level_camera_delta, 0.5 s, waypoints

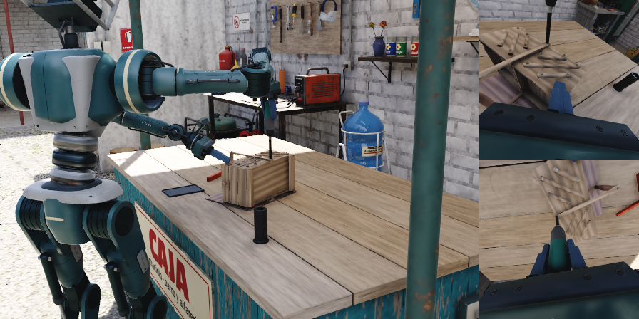R 100 275 1765, 14 99 9, -57 0 82, 32. L -61 431 1747, 86 47 -19, -22 1 -98, 0. Base. Camera 599, -1 24 97, 100 3 0

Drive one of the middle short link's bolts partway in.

R501507499499500500468 L501501500500500500500 B500500500
